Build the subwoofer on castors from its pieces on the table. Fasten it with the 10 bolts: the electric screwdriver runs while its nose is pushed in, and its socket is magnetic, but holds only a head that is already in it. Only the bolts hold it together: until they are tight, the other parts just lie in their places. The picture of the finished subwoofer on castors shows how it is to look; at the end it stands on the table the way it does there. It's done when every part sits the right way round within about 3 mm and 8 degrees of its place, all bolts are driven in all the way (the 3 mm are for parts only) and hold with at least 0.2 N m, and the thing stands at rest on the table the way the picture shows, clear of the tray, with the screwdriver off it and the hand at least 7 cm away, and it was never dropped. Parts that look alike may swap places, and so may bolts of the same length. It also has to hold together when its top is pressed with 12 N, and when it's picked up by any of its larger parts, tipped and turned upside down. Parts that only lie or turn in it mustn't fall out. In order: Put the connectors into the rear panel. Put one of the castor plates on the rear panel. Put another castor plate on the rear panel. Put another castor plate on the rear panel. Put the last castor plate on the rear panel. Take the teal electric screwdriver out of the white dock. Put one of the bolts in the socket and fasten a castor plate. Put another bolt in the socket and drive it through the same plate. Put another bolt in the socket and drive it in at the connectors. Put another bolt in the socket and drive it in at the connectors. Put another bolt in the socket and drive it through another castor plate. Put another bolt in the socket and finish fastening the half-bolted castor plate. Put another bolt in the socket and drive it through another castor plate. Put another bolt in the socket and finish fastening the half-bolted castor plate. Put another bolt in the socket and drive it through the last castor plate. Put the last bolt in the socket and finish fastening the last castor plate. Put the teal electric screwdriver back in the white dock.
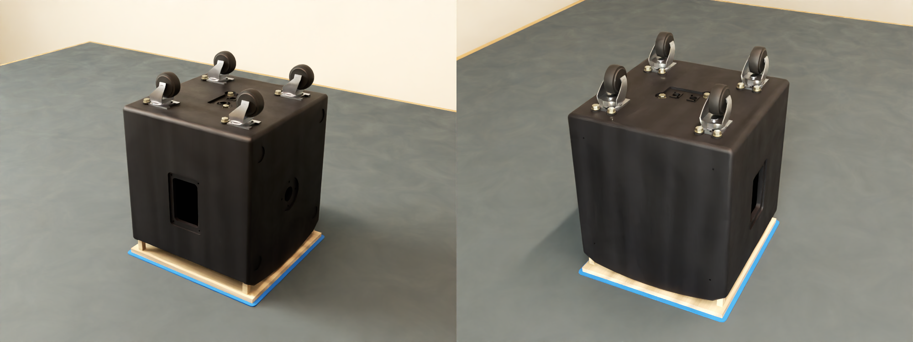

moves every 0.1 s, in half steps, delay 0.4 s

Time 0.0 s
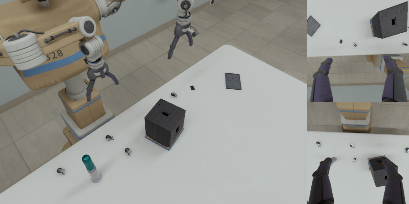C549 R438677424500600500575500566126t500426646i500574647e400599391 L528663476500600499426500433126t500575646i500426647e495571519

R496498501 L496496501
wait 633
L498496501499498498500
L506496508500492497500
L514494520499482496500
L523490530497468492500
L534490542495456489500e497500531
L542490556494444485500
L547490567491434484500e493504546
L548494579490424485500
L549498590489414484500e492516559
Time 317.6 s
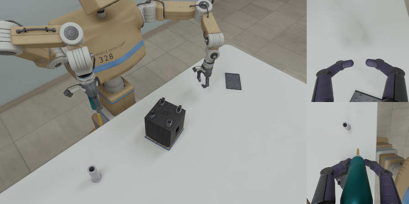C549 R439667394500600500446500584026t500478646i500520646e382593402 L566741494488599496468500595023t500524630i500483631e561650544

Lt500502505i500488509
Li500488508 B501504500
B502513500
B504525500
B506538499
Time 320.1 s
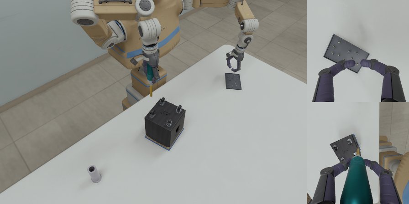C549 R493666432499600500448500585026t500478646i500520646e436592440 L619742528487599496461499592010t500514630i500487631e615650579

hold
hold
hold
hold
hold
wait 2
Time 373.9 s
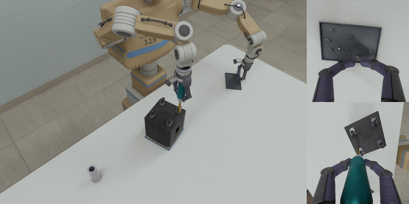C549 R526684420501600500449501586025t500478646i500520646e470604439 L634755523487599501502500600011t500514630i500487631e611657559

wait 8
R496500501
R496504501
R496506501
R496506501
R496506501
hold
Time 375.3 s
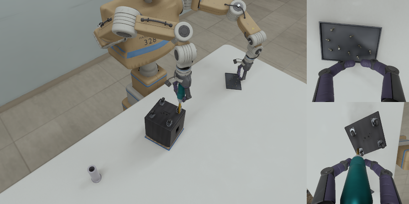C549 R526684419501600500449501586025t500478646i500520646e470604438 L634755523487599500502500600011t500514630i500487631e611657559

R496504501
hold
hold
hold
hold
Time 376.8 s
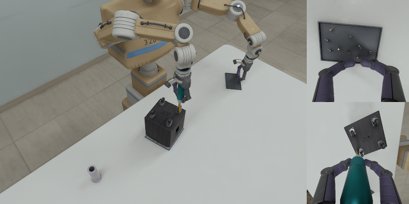C549 R525685419501600500449501586025t500479646i500520646e470606436 L634756523487599501502500600011t500514630i500487631e611658558

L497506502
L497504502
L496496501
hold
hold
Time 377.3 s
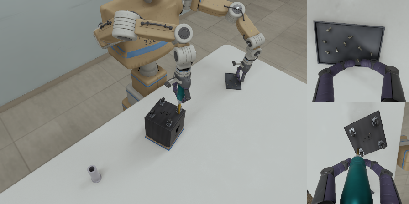C549 R525686419501600500449501586025t500479646i500520646e470606436 L634759523487599501503500600011t500514630i500487631e611660558

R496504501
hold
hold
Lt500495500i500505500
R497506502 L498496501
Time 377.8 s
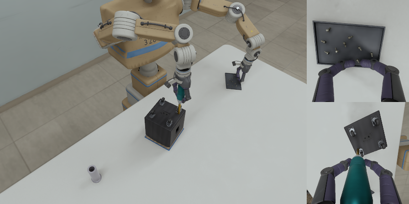C549 R525686419501600500449501586025t500479646i500520646e470606436 L634759523487599501503500600011t500514630i500487630e611660558

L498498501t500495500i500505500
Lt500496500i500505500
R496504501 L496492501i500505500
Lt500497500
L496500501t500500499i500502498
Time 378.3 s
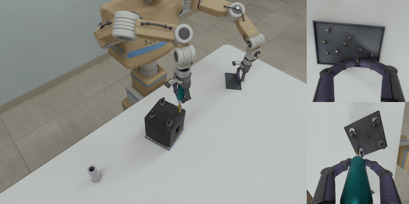C549 R526686419501600500449501586025t500479646i500520646e470606436 L634759523487599501503500600004t500510630i500490631e611660558

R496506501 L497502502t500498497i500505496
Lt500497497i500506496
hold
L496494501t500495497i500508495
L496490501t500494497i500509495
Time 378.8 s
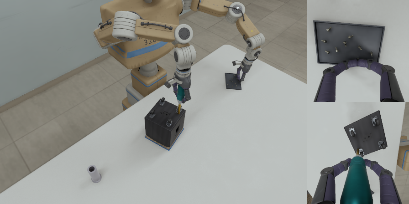C549 R526686419501600500449501586025t500479646i500521646e470606436 L634759523487599501503500600000t500507630i500494631e611660558

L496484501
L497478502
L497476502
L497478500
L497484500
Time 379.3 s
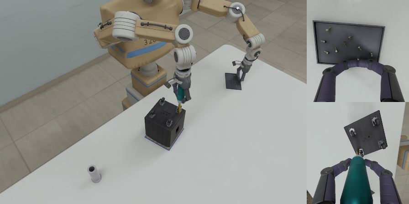C549 R526686419501600500449501586025t500479646i500521646e470607436 L634759523487599501503500600000t500507629i500494630e611660558

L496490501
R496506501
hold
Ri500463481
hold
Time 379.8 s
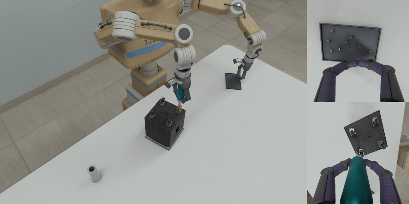C549 R526686419501600500449501586025t500479646i500521646e470607436 L634755523487599501503500600000t500507630i500494630e611657559

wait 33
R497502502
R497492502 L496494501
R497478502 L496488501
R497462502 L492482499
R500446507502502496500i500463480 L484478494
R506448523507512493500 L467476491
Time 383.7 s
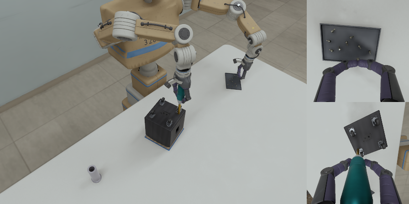C549 R526686419501600500449501586025t500478646i500520646e470607436 L634754523487599501503500600000t500507630i500494630e611657559

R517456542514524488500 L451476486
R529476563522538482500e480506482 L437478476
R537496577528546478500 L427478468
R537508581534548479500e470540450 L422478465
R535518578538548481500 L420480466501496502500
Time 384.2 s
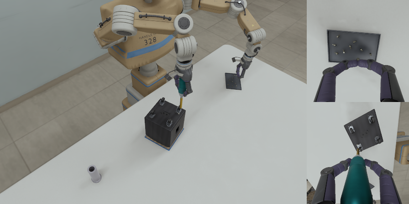C549 R527676422505600503454499589025t500478646i500521646e469603439 L630750521487599501503500600000t500507630i500494630e612654561

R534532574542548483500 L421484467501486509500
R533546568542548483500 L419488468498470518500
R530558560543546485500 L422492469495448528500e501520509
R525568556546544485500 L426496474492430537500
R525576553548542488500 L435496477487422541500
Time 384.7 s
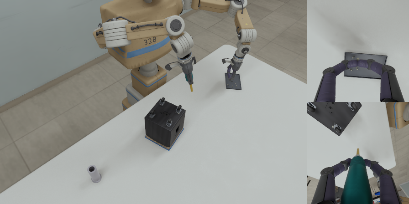C549 R537678442527593524492478597025t500478646i500521646e462609430 L611745512487599501501500600000t500507630i500494630e612652561

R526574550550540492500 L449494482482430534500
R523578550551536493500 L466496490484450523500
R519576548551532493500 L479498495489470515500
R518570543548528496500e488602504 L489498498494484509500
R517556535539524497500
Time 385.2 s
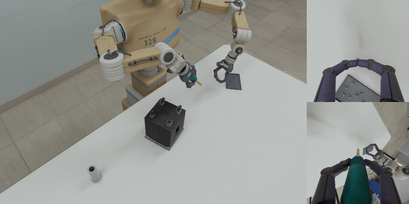C549 R545695457549576542524441577025t500478646i500520646e457635417 L592744504465592480449499586000t500507630i500494630e613659567

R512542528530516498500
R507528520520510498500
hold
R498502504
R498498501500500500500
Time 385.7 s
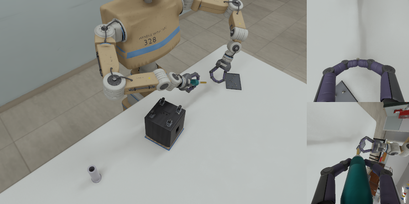C549 R551713469564555555538416540025t500478646i500520646e454662416 L588744502462586467433499574000t500507630i500494630e613663577

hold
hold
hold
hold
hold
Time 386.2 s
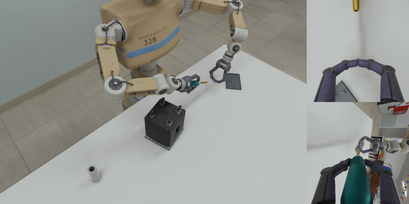C549 R552716470566551556538414533025t500478646i500520646e453668417 L588744502462586467433499574000t500507630i500494630e613663577

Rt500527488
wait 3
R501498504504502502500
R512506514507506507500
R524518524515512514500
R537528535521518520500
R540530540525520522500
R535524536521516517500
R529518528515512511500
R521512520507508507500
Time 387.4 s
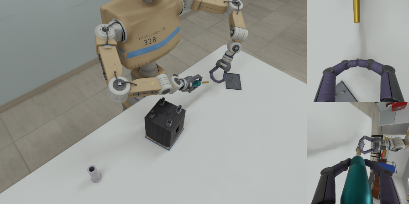C549 R556719474565551556546415523025t500478646i500520646e457670419 L588744502462586467433499574000t500507630i500494630e613663577

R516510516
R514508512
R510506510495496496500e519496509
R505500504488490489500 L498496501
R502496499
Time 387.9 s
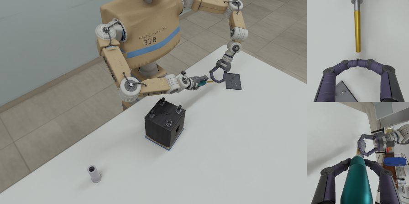C549 R565726482565551556558419506025t500478646i500520646e467677425 L588744502462586467433499574000t500507630i500494630e613663577

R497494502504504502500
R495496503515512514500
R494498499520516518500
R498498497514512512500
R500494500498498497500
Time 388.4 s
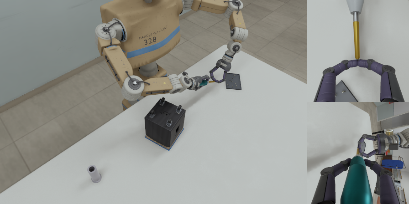C549 R567727484565551556554417512025t500478646i500520646e470677427 L588744502462586467433499574000t500507630i500494630e613663577

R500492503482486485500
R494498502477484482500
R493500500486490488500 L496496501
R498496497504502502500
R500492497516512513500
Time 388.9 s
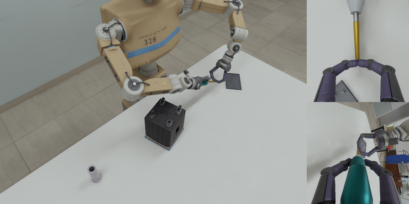C549 R567727484565551556560420503025t500478646i500520646e470678428 L588744502462586467433499574000t500507630i500494630e613663577

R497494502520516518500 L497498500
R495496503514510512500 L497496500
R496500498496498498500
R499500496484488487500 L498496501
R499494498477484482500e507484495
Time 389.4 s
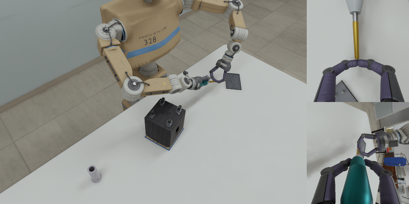C549 R567727484565551556559420503025t500478646i500520646e470678428 L588744502462586467433499574000t500507630i500494630e613663577

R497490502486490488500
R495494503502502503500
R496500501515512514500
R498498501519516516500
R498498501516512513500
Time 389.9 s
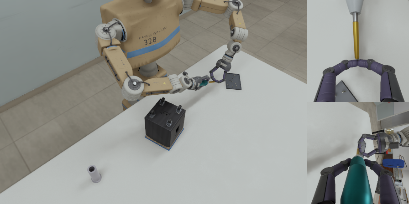C549 R567727484565551556554417512025t500478646i500520646e470677427 L588744502462586467433499574000t500507630i500494630e613663577

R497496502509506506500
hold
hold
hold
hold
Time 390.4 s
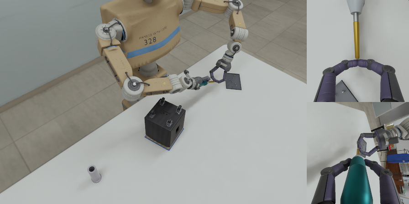C549 R567728484565551556563422498025t500478646i500520646e470678428 L588744502462586467433499574000t500507630i500494630e613663577

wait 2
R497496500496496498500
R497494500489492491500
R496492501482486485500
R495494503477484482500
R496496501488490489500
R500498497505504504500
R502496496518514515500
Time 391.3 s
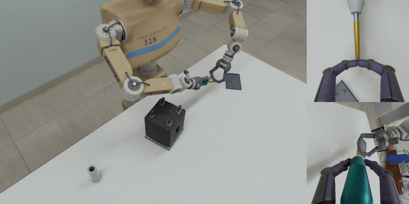C549 R567727484565551556561421501025t500478646i500520646e470678428 L588744502462586467433499574000t500507630i500494630e613663577

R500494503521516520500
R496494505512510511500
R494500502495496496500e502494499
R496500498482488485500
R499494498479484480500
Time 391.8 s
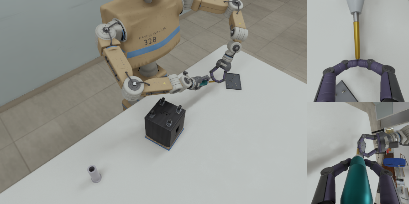C549 R567727484565551556558419505025t500478646i500520646e470678428 L588744502462586467433499574000t500507630i500494631e613663577

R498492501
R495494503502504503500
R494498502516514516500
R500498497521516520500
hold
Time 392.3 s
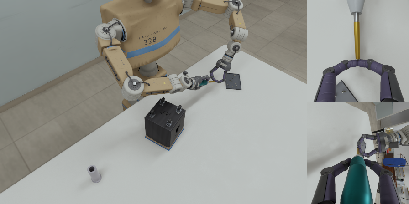C549 R567727484565551556555417510025t500478646i500520646e470677428 L588744502462586467433499574000t500507630i500494631e613663577

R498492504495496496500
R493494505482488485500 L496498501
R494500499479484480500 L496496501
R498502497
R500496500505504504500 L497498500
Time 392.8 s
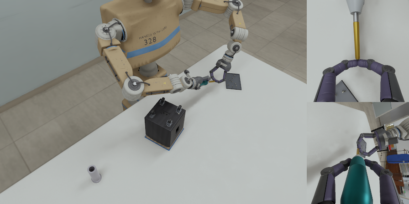C549 R568727484565551556563422499025t500478646i500520646e470678428 L588744502462586467433499574000t500507630i500494631e613663577

R500494503516514516500e507498503 L497496500
R501496504519516516500 L496496501
R500496503514512512500 L498498501
hold
hold
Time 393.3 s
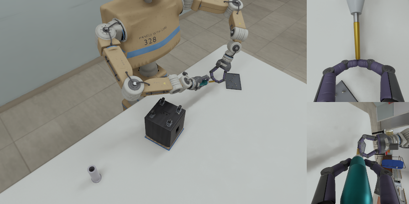C549 R567727484565551556556417510025t500478646i500520646e470678428 L588744502462586467433499574000t500507630i500494631e613663577

L496496501
hold
hold
hold
hold
Lt500497497i500506496
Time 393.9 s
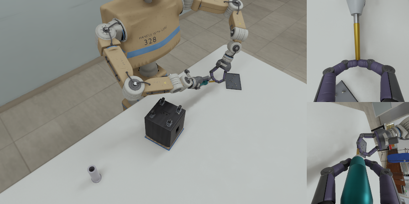C549 R568727485565552556563423498025t500478646i500520646e471678428 L588744502462586467433499574000t500507630i500494631e613663577

Lt500499499i500502499
Lt500502500i500498500
Lt500504500i500496500
Lt500507501i500492500
Lt500507500i500491500
R496496501 Li500494500
Lt500502500i500498500
hold
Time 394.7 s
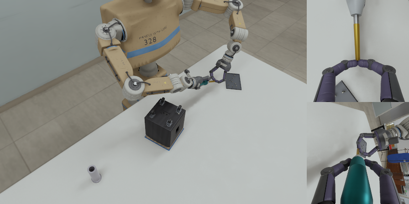C549 R568727485565551556563423498025t500478646i500520646e471678428 L588744502462586467433499574000t500509630i500492630e613663577

hold
hold
hold
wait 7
R492492496
R483486490
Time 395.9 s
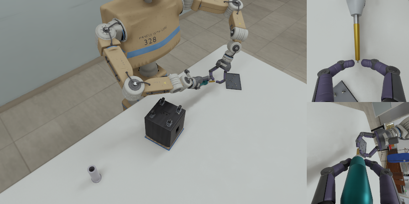C549 R568727485565551556563423497025t500478646i500520646e471678428 L588744502462586467433499574014t500516630i500485630e613663577

R475478481
R470474475494496499500
R467466467483490497500 L501498502500500497500
R464452455468480496500 L509498506504502492500
R458442447453472496500 L521496512511502488500
R455436439446464496500e496392473 L534496520518502480500
R451434437443458496500 L547498528524504471500t500498499i500502499e502472464
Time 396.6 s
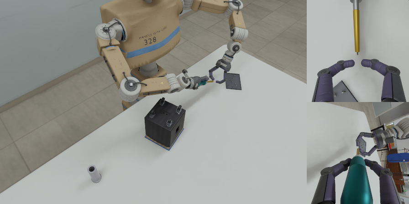C549 R563724481565552556563422499025t500478646i500520646e466676425 L588744502462586467433499574014t500516630i500485630e613663577

R450434435443456498500 L562498537526504467500t500496498i500505498
R450434435447454501500 L572498540524504471500t500495498i500506497
R451434437449452504500 L575508545518502477500
R453434436452448504500 L576514547511500485500t500502502i500498502
R453434436453446506500 L574520551t500503502
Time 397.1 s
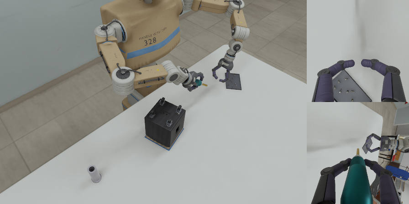C549 R553711466554570547553428545025t500478646i500520646e463654418 L596744507474594478435499576013t500515630i500485630e614660573

R449434433455444509500 L569524547
R449434433458444513500e511406541 L560524536i500498501
R451436434461444515500 L543520526
R453436436464442515500e521414558 L523520516
R451436437465440517500e524416569 L510518508
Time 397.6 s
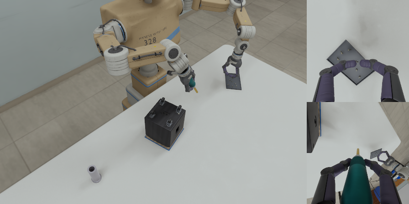C549 R541694448536588531522460589025t500478646i500520646e461629420 L616748519490599492436500577008t500513630i500488630e614657573

R451436437469442519500 L501510502
R458452447475452517500 L497504502
R468476461485466513500
R478504476490480510500 L497498500
R488526489493490505500
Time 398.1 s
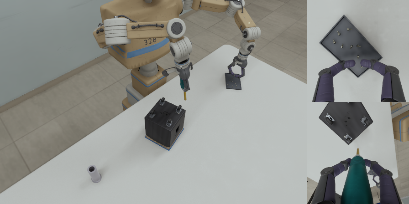C549 R529679431513598512474492596025t500478646i500520646e463606432 L627754525490599492436500577010t500514630i500487631e614659575

R493536497
R497534500
R497522500
R496508501
hold
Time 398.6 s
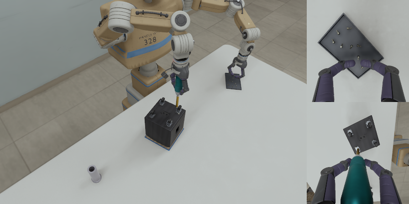C549 R523676421501600501449500586025t500478646i500520646e466601439 L627755525490599492436500577010t500514630i500487631e614660574

hold
hold
hold
hold
hold
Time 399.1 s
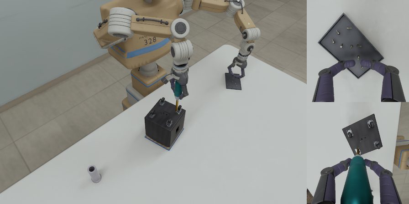C549 R523682421501600500449500586025t500478646i500520646e466603437 L627755525490599492436500577010t500514630i500487631e614660575

hold
hold
hold
hold
hold
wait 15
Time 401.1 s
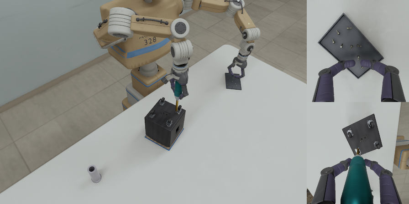C549 R523681421501600501449500586025t500478646i500520646e466603437 L627755525490599492436500577010t500514630i500487631e614660575

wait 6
R497498502
R497504502
R497508502
R498506504
R498502504
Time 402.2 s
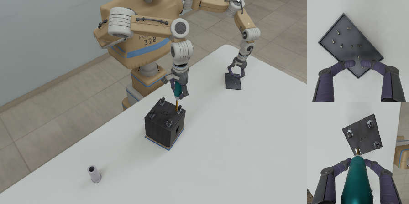C549 R523681421501600501449500586025t500478646i500520646e466603437 L627755525490599492436500577010t500514630i500487631e614660575

R494498502
R490498500
R494498499
R500498500
R498498501
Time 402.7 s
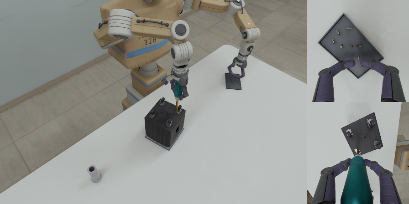C549 R523683422501600500449500586025t500478646i500520646e466604436 L627755525490599492436500577010t500514630i500487631e614660575

R495496503
R494496499
R498496497
R498496501
R499496506
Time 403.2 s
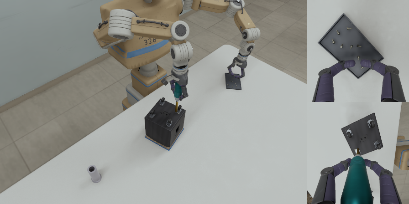C549 R523684421501600501449500586025t500478646i500520646e466604436 L627755525490599492436500577010t500514630i500487631e614660575

R496496505
R496496501
R494496499
hold
hold
